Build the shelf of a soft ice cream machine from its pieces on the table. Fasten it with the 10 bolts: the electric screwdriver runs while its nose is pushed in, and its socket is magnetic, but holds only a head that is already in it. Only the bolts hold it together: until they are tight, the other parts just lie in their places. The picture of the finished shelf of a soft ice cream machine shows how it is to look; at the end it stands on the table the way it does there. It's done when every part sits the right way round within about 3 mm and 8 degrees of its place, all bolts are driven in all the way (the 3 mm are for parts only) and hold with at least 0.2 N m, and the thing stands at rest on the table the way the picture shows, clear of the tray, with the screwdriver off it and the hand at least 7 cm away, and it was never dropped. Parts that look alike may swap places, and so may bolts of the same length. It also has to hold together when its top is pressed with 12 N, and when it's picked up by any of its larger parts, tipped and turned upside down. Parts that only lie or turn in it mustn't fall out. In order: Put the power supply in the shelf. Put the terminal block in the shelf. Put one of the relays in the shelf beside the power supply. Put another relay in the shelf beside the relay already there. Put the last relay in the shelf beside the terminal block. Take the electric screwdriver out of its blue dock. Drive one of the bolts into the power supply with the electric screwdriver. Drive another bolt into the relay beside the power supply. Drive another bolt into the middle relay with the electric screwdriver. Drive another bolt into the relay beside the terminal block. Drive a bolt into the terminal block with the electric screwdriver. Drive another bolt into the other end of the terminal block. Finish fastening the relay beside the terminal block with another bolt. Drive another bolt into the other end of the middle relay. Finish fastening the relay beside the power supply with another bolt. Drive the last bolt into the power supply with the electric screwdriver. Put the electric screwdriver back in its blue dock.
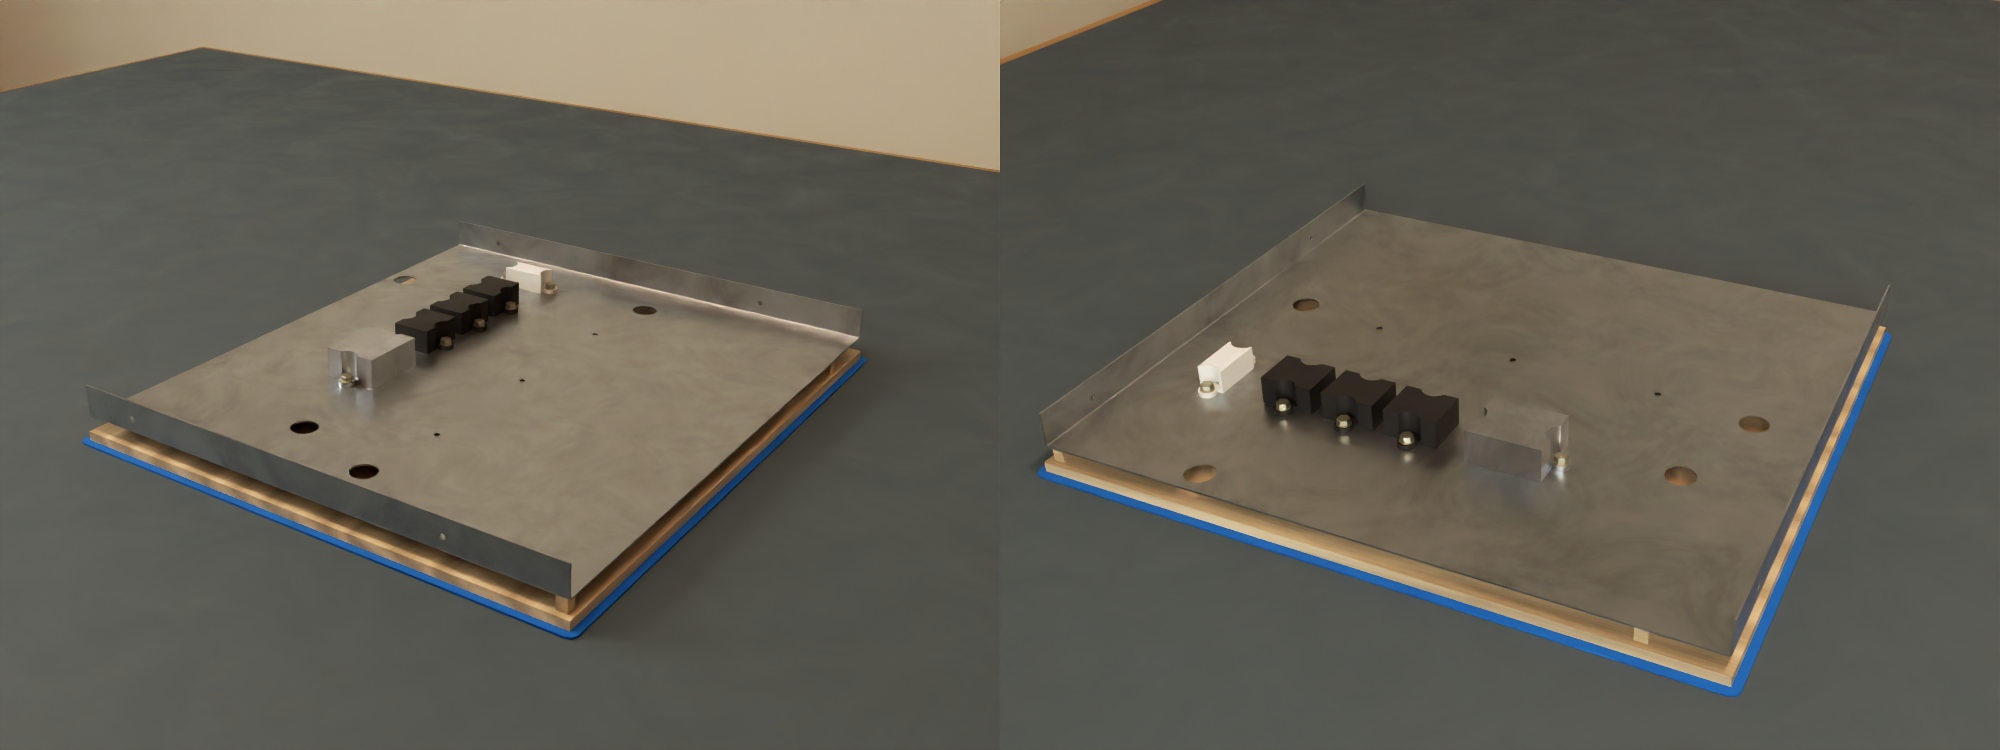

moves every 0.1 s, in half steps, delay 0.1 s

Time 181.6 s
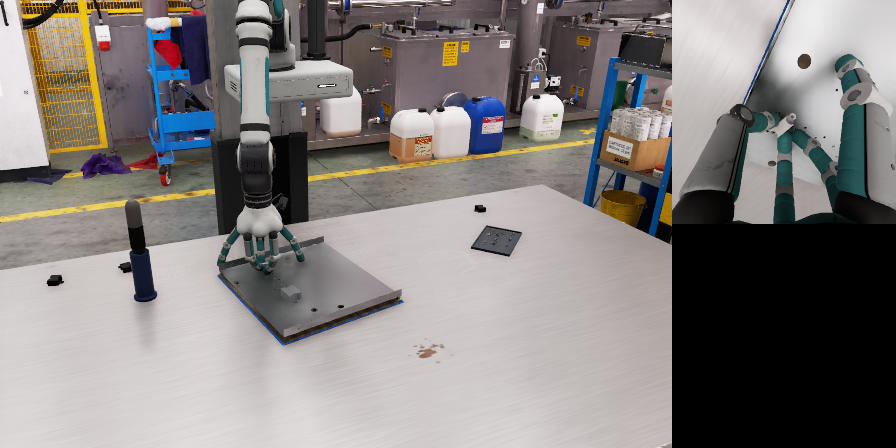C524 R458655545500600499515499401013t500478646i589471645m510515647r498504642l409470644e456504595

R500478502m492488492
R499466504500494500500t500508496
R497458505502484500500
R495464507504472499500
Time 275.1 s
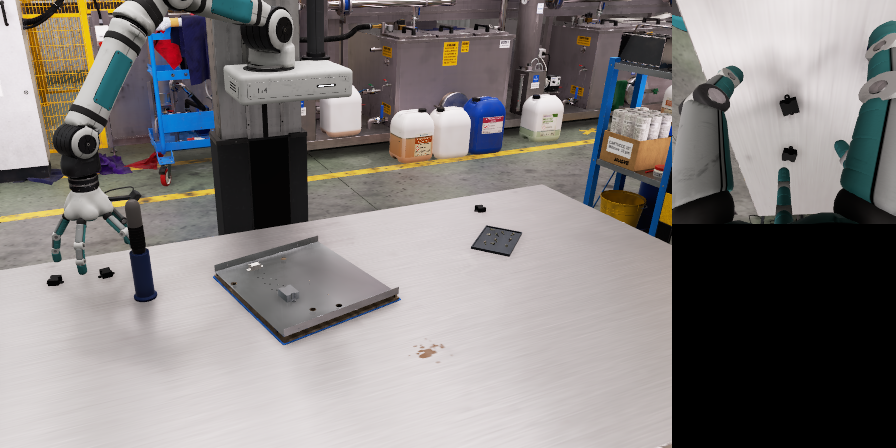C524 R366647547500600500441500419152t500415648i612464629m549567648r451568648l389464631e406512606

Rm502503499r498503499
hold
Rt500508500m499498500r502498500l499500499
R500496502498502500500t500511500m496495500r504495500
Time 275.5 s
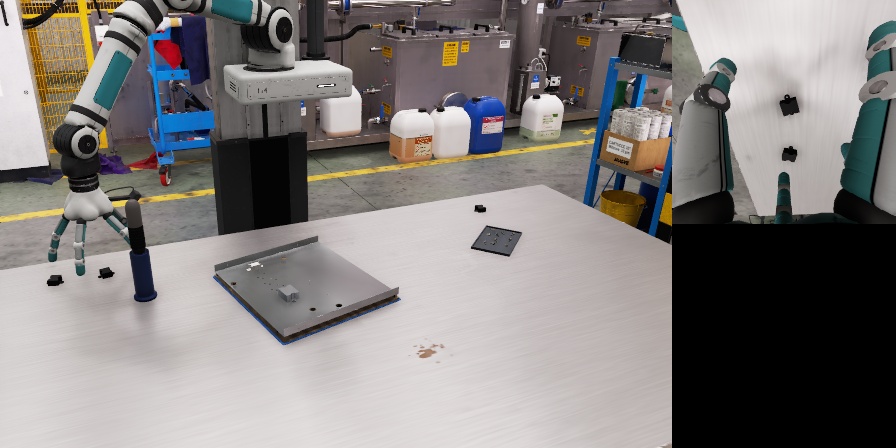C524 R366647547500600500441500419158t500412647i612464629m552572647r448572647l389464631e406512606

R500496502498504500500t500511500m495493500r505493500
R500496502500506500500t500509499m494492499r506492499l498499498
R502496502500508500500t500506500m494492500r506492500
R502496500500510502500t500505500m494492500r506491500
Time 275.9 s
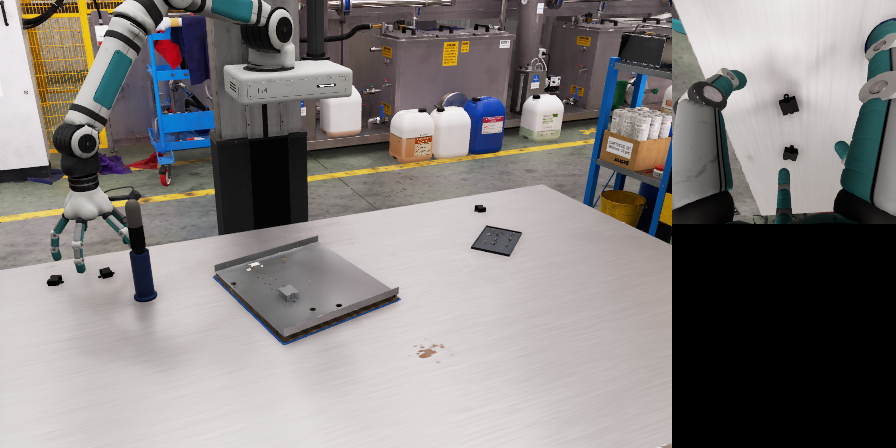C524 R366647547500600499438500421139t500424647i612464629m546563647r454563647l389464631e406511607

R500496500500510502500t500504500m494491500r506491500
R500498502500508500500t500505500m493491500r506491500
R500498502500508500500t500506500m493491500r506491500
R500496502500510500500t500507500m493491500r507491500
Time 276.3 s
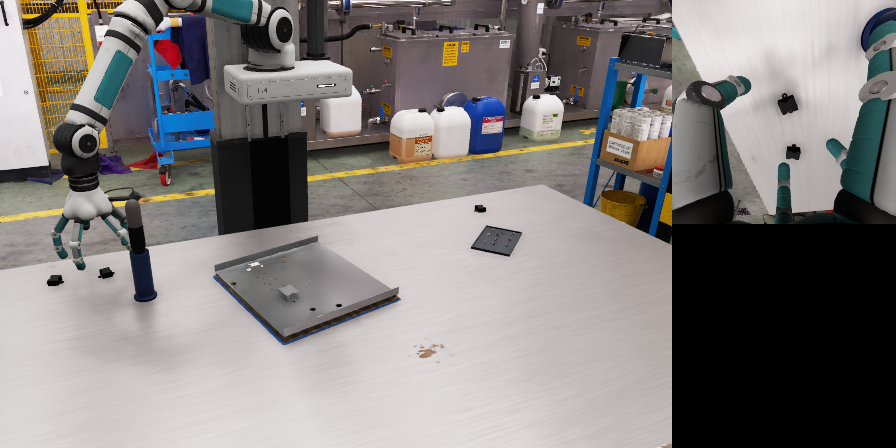C524 R366647547500600500433499426115t500431647i612464629m537552647r462552647l388464630e406511606

R502496502500510500500t500508500m493491500r507491500
R500496502500510500500t500508500m493491500r507491500
R500496502500510500500t500508500m493490500r507491500
R500496502500510500500t500508500m493490500r507490500
